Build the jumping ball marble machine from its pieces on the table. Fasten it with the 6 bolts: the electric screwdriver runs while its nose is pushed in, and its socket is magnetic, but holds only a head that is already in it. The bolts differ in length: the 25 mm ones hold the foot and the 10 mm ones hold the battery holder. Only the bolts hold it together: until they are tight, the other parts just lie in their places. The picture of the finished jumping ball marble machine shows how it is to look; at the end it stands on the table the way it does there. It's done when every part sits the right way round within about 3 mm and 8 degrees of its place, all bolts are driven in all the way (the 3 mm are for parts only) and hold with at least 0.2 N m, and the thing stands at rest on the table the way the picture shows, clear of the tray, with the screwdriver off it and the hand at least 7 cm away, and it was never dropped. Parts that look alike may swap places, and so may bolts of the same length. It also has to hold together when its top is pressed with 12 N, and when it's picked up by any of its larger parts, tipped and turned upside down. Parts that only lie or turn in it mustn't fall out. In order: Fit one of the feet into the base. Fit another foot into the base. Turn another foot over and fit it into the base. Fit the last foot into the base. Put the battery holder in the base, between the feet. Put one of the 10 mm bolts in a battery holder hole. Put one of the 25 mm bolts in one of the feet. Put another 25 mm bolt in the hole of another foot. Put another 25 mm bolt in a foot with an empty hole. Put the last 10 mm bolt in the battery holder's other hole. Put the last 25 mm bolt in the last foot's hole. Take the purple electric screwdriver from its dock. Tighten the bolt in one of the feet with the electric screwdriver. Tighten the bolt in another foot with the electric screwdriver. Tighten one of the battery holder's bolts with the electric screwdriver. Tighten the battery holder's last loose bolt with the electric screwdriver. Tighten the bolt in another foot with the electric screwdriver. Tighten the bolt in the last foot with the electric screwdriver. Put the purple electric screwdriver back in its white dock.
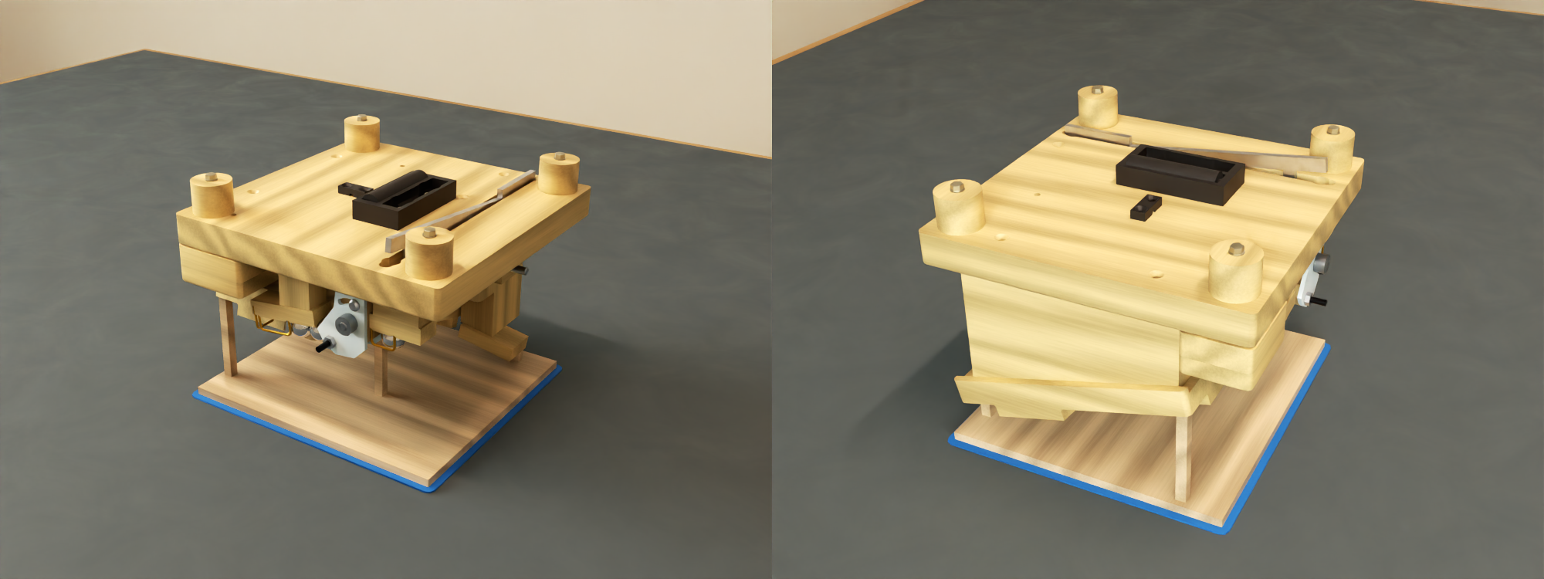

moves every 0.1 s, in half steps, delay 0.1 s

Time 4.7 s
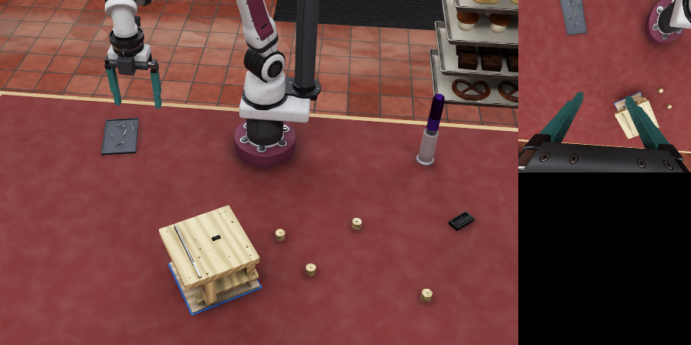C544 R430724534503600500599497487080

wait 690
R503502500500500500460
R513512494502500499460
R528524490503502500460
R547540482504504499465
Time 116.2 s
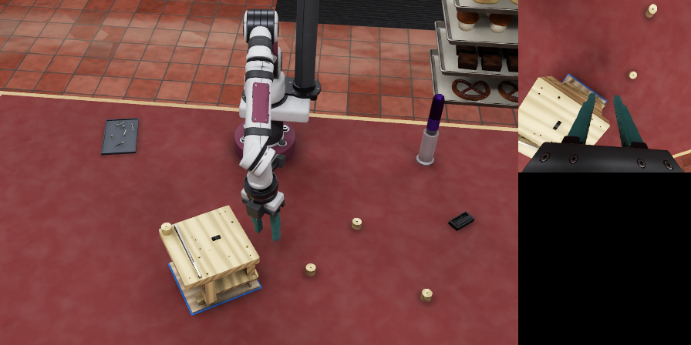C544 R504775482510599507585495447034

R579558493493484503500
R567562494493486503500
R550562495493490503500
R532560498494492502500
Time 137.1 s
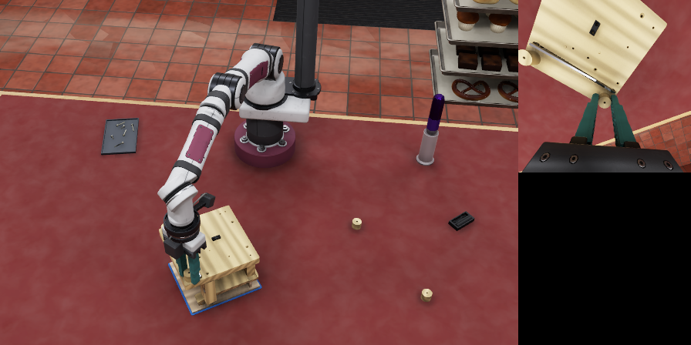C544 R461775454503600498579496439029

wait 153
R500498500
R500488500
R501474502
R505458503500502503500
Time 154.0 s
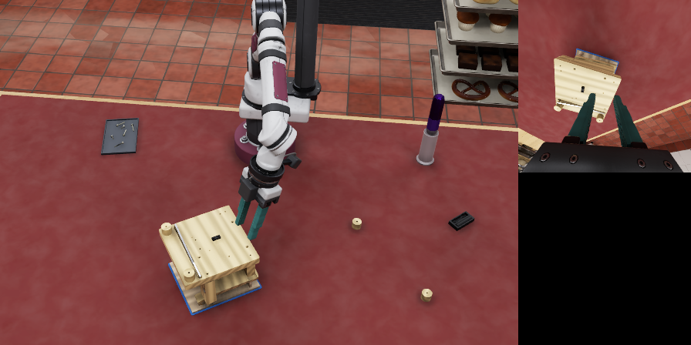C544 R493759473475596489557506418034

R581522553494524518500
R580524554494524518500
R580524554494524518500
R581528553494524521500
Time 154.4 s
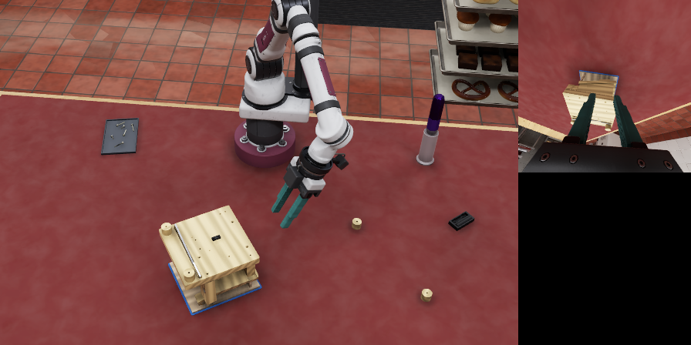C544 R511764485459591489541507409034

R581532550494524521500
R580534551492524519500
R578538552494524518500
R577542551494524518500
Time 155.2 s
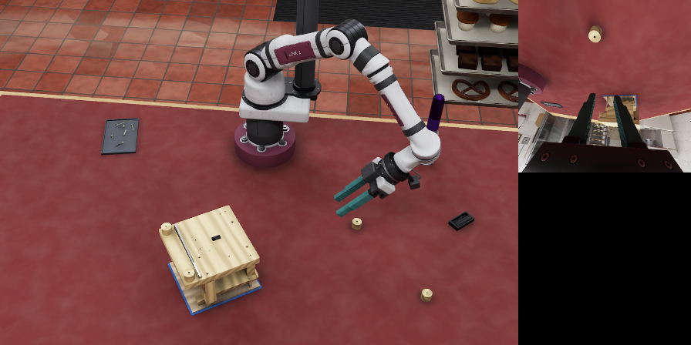C544 R546780506432573498505502400034

R552564535494518512500
R533562525496514508500
R517556515497510505500
R508542507
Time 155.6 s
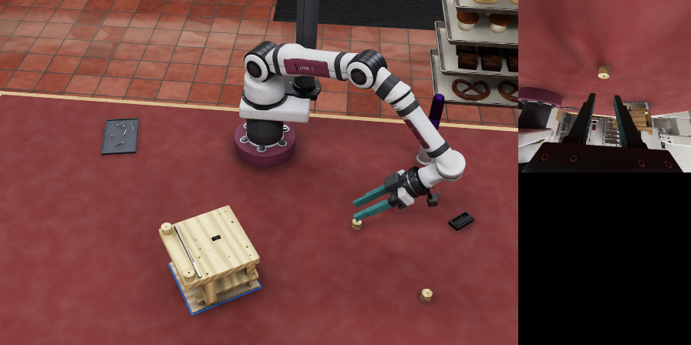C544 R557793513425566505492498400034

R503526500500502500500
R502512499
R500504500
hold
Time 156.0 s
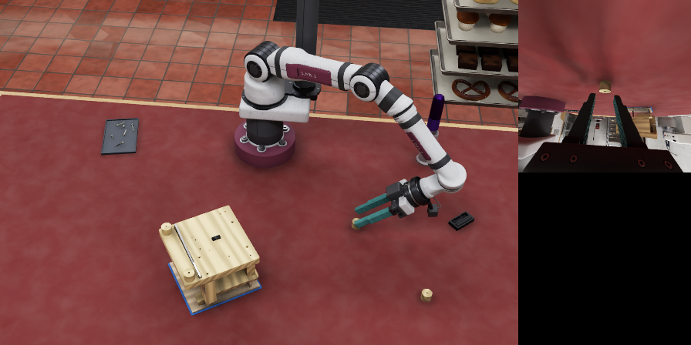C544 R559800514424564506490497401034

hold
hold
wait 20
R500506500
R498518501
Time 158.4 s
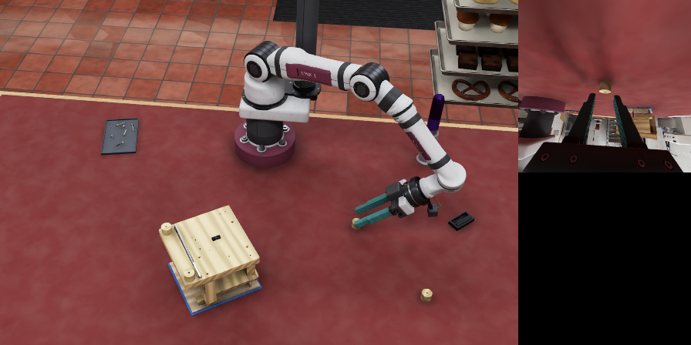C544 R559800514424565506490497401034

R498522501
R498520501
R500516500
R500510497
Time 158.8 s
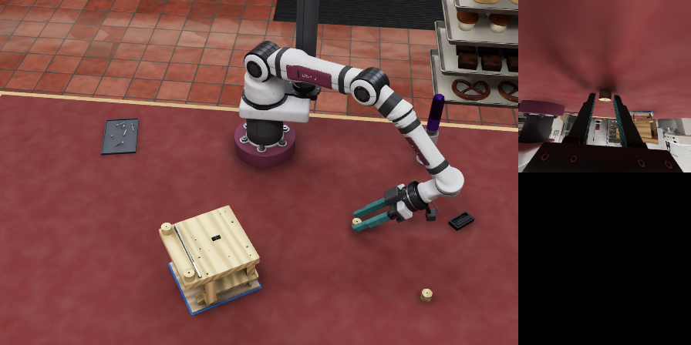C544 R558804515424564506489497401034

R499506498499498498466
R500502500
hold
hold
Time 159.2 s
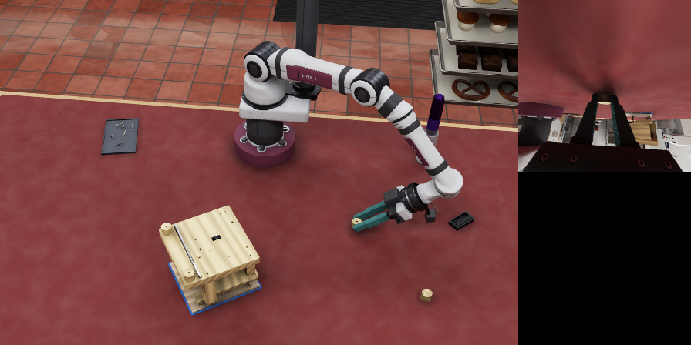C544 R558805514424565505490497401022

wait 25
R500494500
R500484500
R502472499502500493500
R502462496505496483500
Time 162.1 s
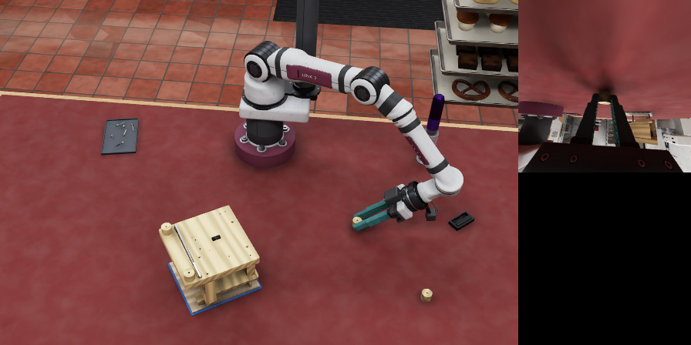C544 R558804514424565505490496401021

R498452488505492471500
R491444476506490459500
R483446463508488450500
R475454450509486444500
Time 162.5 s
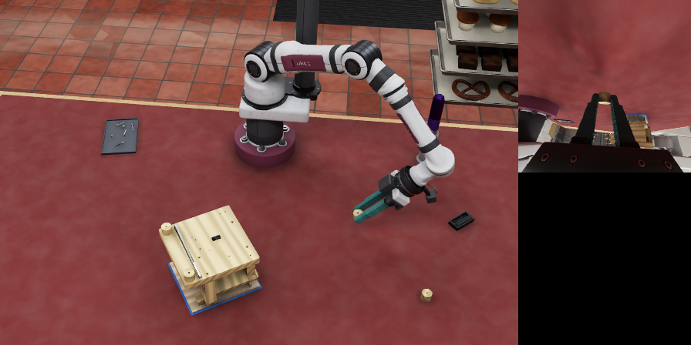C544 R557793512440580504496501400021

R472464443507484442500
R469476443507484442500
R469488446509486444500
R471496449508488450500
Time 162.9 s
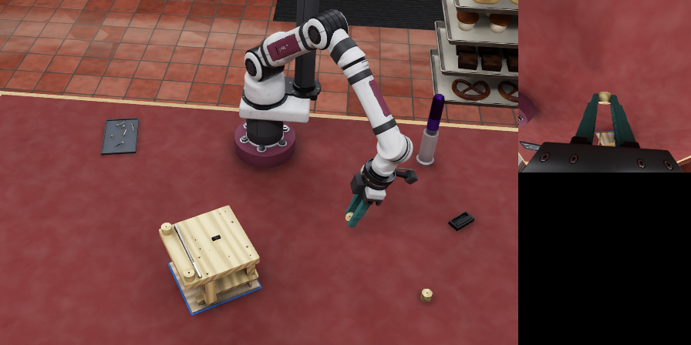C544 R551785500480598505510507401021

R474504452506488454500
R474512455505488455500
R476520458503488456500
R477528459504488458500
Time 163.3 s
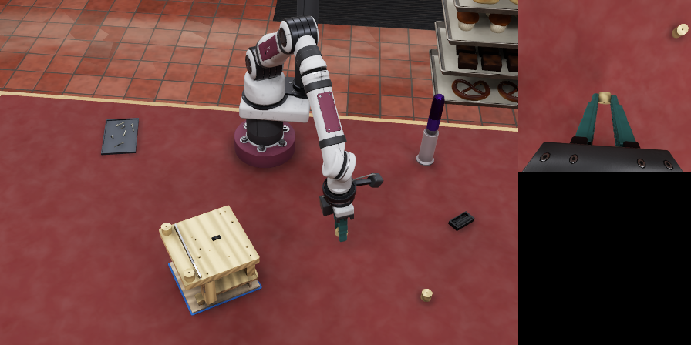C544 R544785489516598511522507403021

R480538462505488455500
R484550467505488452500
R488554476503490456500
R494550487502492465500
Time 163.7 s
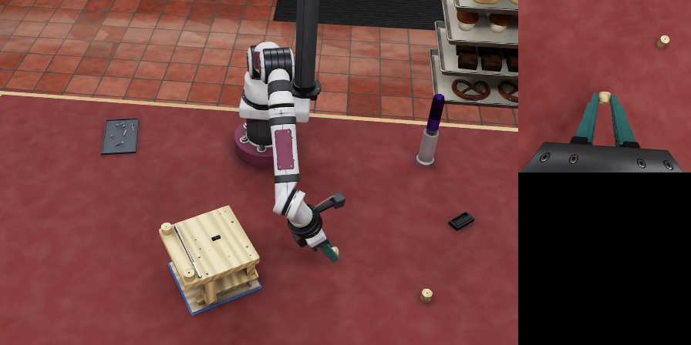C544 R538793481547587518532502405021

R501540494502494477500
R502528499501498489500
R501518502500500497500
R501514502
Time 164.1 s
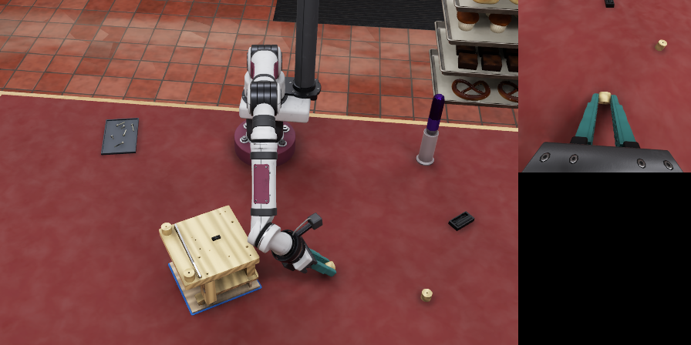C544 R537802479562576522536497407021

R501510502
hold
R500500500
hold
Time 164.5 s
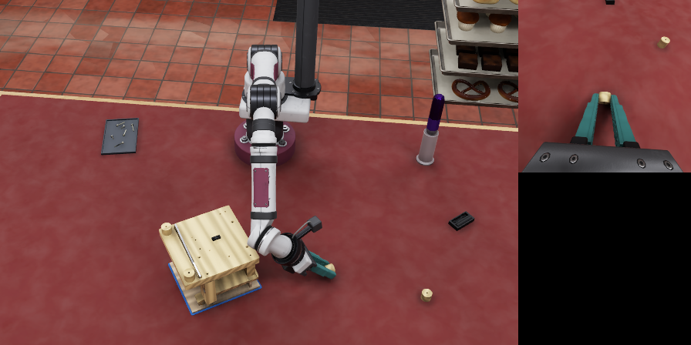C544 R537804479561576522536497407021

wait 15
R500500500500500500515
R500500500500500500511
hold
hold
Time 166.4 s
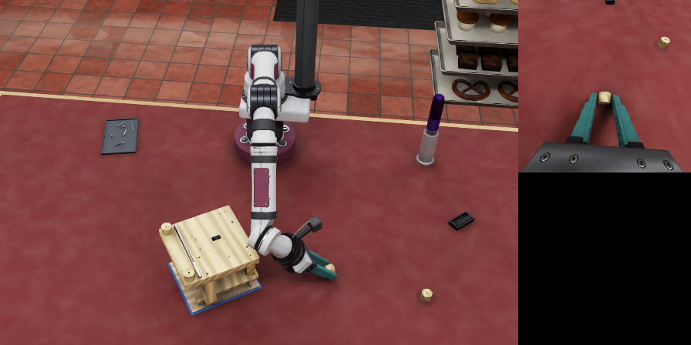C544 R537804479561576522536498407032

hold
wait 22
R500500500498500501500
R500500500496500508500
R501500502494500515500
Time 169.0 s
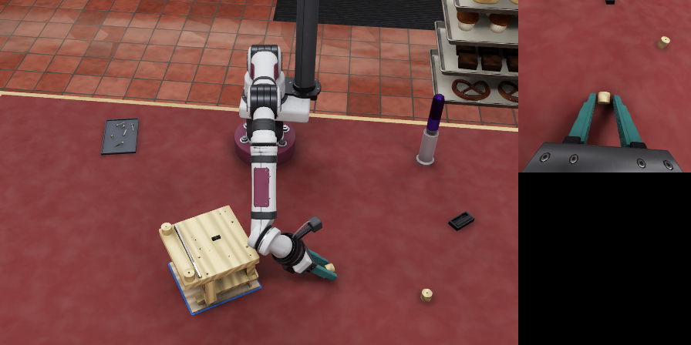C544 R537804479561576521536497407032

R501498502490500523500
R500498500488500530500
R500500500486498534500
R500500500486498534500
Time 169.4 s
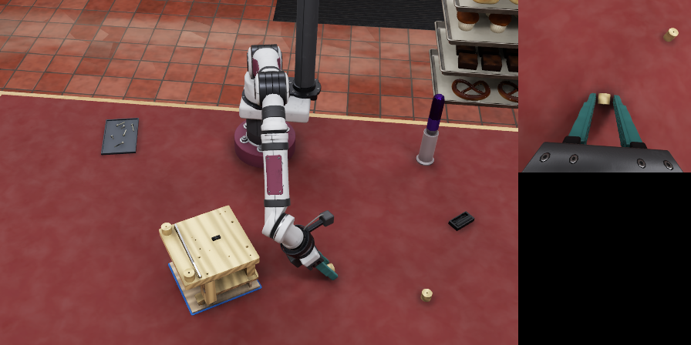C544 R538804479548587516536497407032

R500500500486500534500
R501502502485500535500
R501502502485500535500
R500500500485500535500
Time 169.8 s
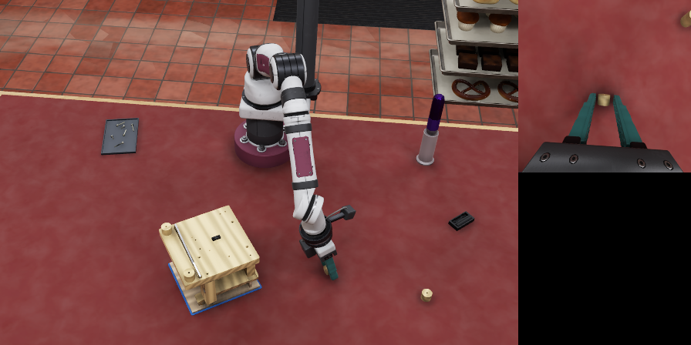C544 R538804480523597506538496408032

R499500498485500535500
R500502500486500534500
R500502500486500534500
R500502500488500530500
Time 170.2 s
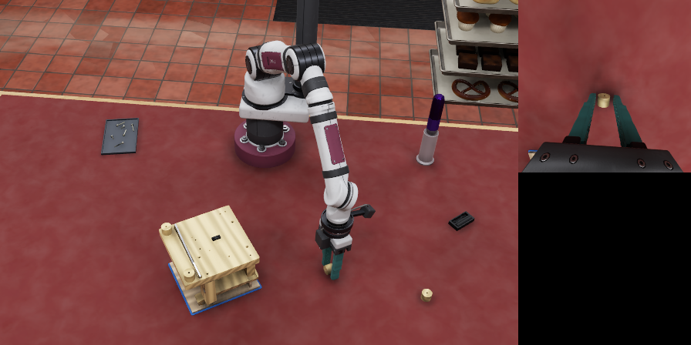C544 R539805480497600495539496408032

R499502498490500523500
R499502498493500516500
hold
hold
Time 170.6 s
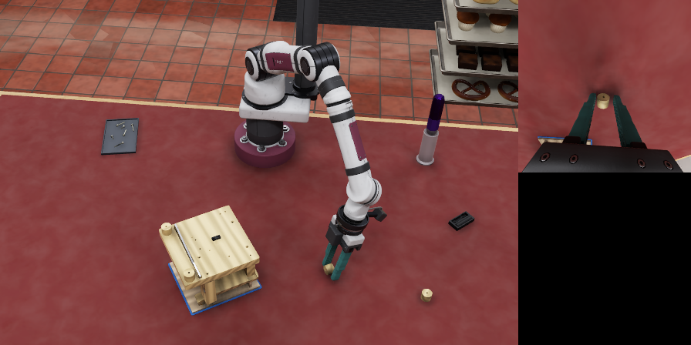C544 R539805479479597487540496408032

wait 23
R500500500500500500467
hold
hold
hold
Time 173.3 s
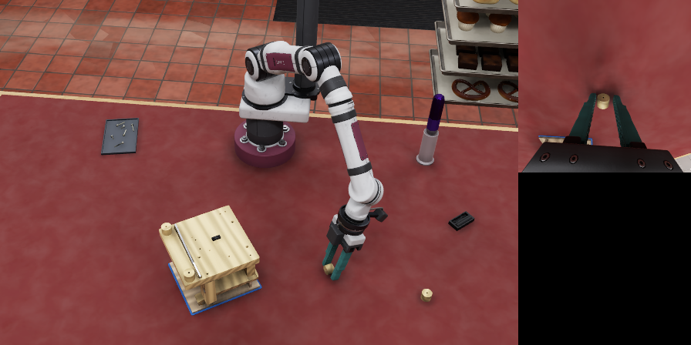C544 R539805480478597487540496408025

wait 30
R500498500
R500486500
R498472501500502497500
R495456504504506489500
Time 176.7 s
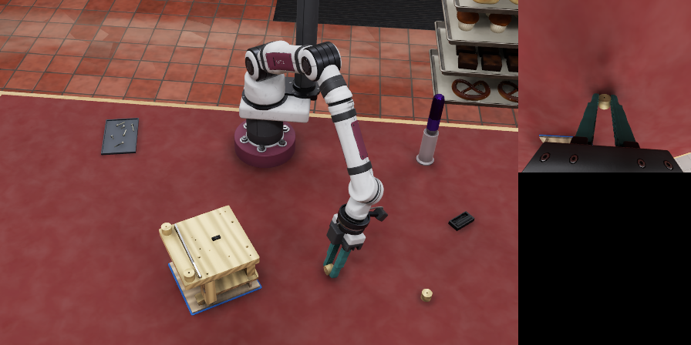C544 R539804480478597487540496408021

R491440508508512478500
R476428515512518467500
R461420521514522457500
R449422526512524452500
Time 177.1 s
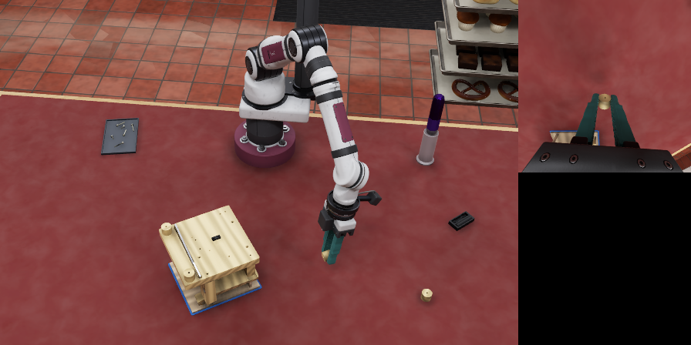C544 R536791481493599492531495405021

R440428528513526449500
R436434529511526447500
R432438527507526445500
R426442526504526445500
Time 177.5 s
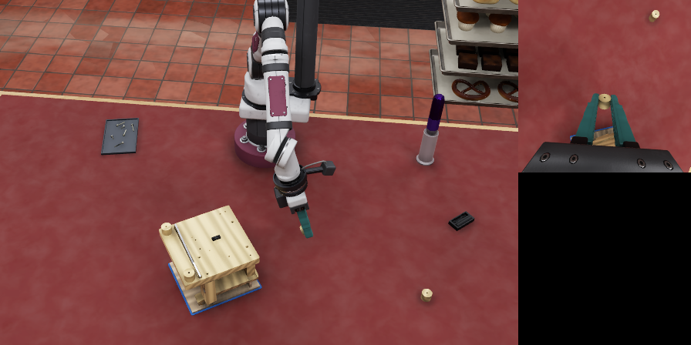C544 R523775487531595497510494401021

R422446527503526443500
R418452525500526443500
R412460522497526446500
R409470525496526447500
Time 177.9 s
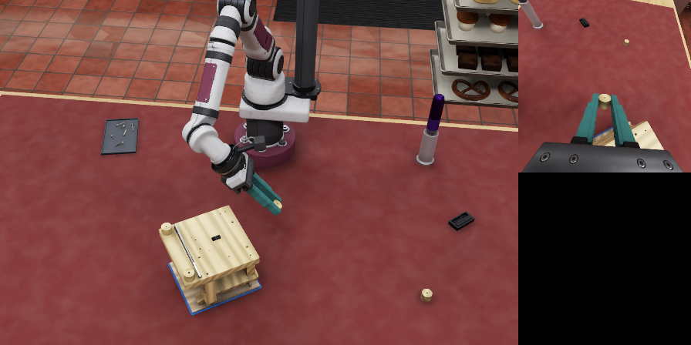C544 R506763493567574488488495401021

R409484527493524447500
R414508524491522451500
R424530518490522456500
R452548511492518468500
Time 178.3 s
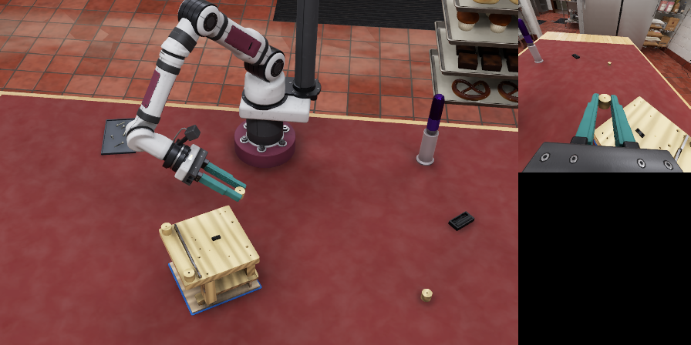C544 R486759499586542470468498405021

R478552505494512479500
R493542501497506490500
R497528500
R500514500
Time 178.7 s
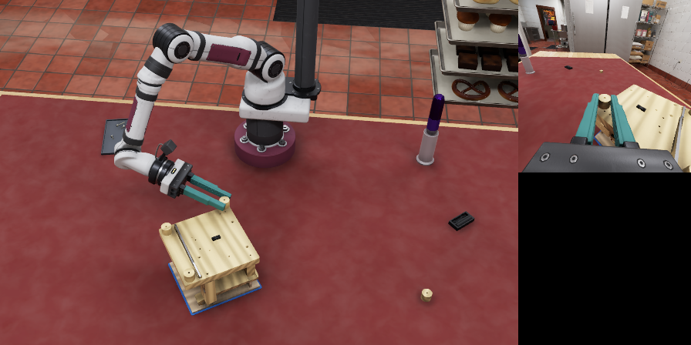C544 R479769500589524460459500409021

hold
hold
hold
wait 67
R502504499
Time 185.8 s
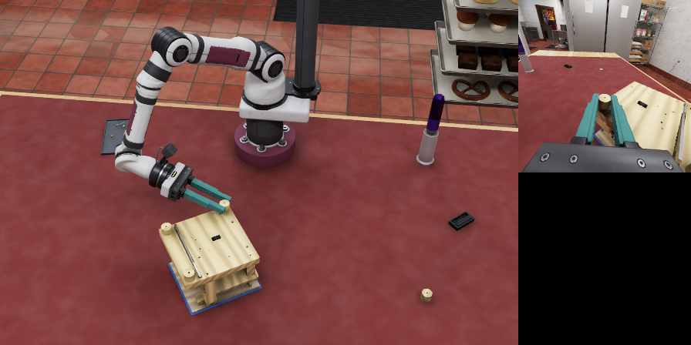C544 R479771500588524460459500409021

R500508497
R499510496500500503500
R500508497
R500506500
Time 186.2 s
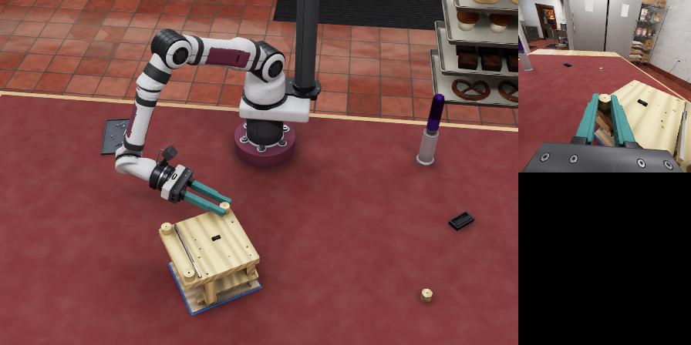C544 R479773500588525460459500409021

hold
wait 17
R500502500500500500515
R500502500500500500510
hold
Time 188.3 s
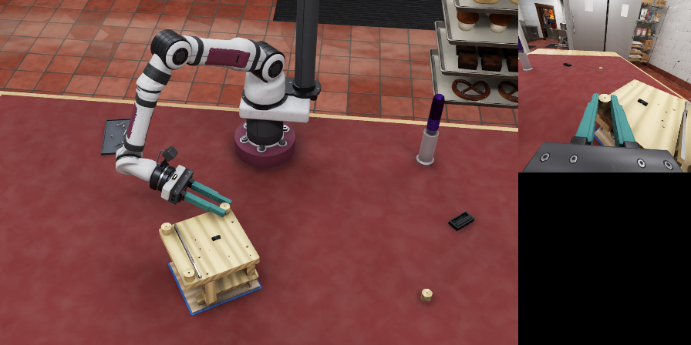C544 R479773500588525460459500409021

hold
hold
hold
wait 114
R500494500
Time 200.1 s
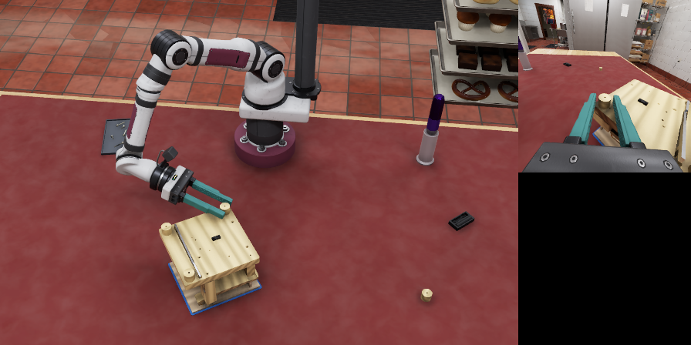C544 R479773500588525460459500409031

R500482500
R504466499500498500500
R510450497500498503503
R531450490501496504500
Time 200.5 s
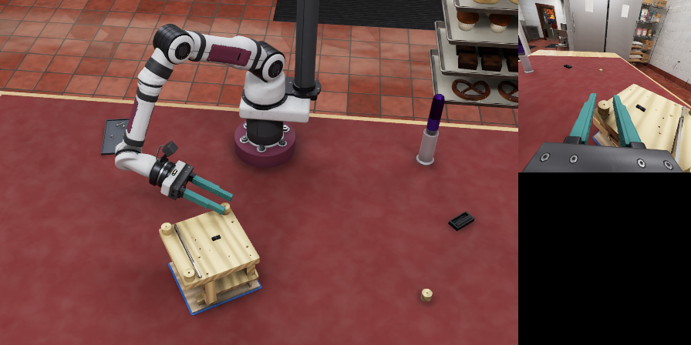C544 R480768499588525461459499409031

R559458481502496506500
R581474473502496506500
R591492470502494506500
R594502467501494507500
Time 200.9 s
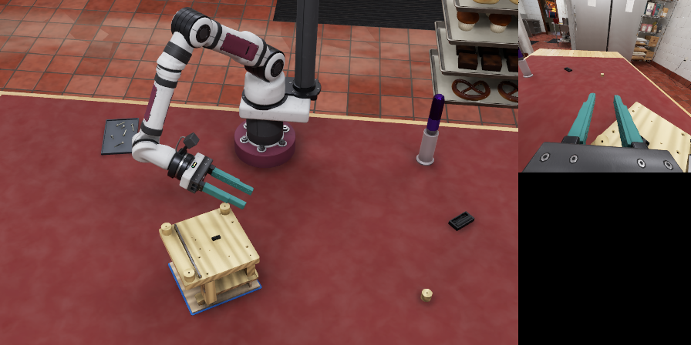C544 R494760495588531464462499407034

R594506467502494509500
R594508467502494509500
R594512467502494509500
R596516469503496510500
